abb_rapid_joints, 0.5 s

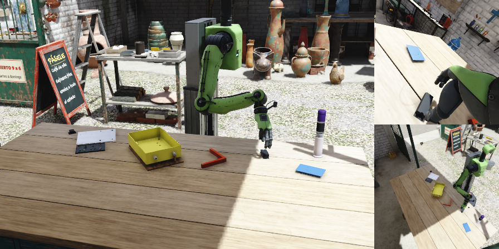R joints 0 36 112 -93 63, 442 -413 831, 0 -6 -100, 54 -84 5, 70, tips 15 4 125, 24 89 125, 6 89 125, -10 40 66. Torso joints 691. Base. Camera 959 -2041 1590, -47 81 -37, 87 49 -3
MoveAbsJ [-0.4,35.8,112.0,-92.7,62.9], vmax, fine, tool0;
g_MoveTo 70.2;
Set_thumb [15.3,4.0,124.5];
Set_index [23.8,89.1,125.3];
Set_middle [6.2,89.2,125.1];
Set_ring [-10.0,40.1,66.2];
Set_torso [691.3];
Set_base [0.0,0.0,0.0];

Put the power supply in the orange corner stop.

MoveAbsJ [-0.7,34.9,109.7,-90.8,64.7], vmax, fine, tool0;
g_MoveTo 70.3;
Set_thumb [15.3,3.8,124.5];
Set_index [23.8,89.3,125.3];
Set_middle [6.2,89.1,125.1];
Set_ring [-10.0,40.1,66.6];
